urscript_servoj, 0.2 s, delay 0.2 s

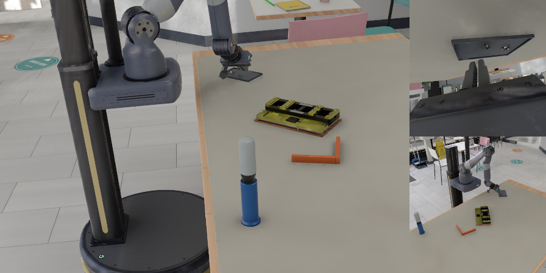R joints -17 58 117 133 47 -1, 423 234 44, 37 67 -64, -90 43 -7, 6. Torso joints 513. Base. Camera 230 -1797 763, 1 90 -44, 100 -5 -8
servoj([-0.2896, 1.0154, 2.0418, 2.3218, 0.8163, -0.0155])
rq_move(241)
set_torso([0.513])
set_base([0.000, 0.000, 0.0000])

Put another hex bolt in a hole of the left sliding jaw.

servoj([-0.0594, 0.8656, 2.0093, 1.7653, 0.6465, -0.1198])
rq_move(255)
set_base([0.000, 0.000, -0.0001])
